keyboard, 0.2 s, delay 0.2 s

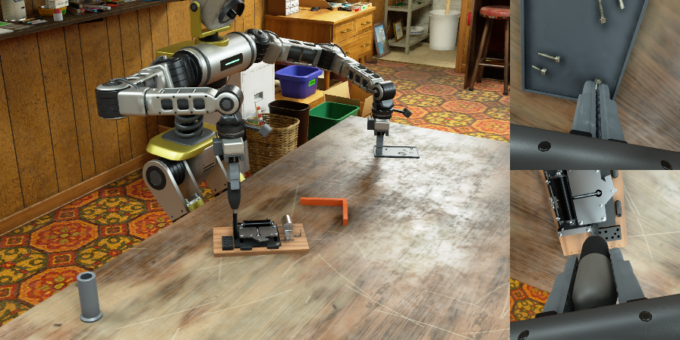R -65 676 1562, 2 100 1, 13 0 -99, 32. L 400 838 2170, -3 100 0, -14 0 -99, 2. Base. Camera 853, -1 38 92, 100 2 0

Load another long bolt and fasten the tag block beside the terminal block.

R> f2 x32 L> x2
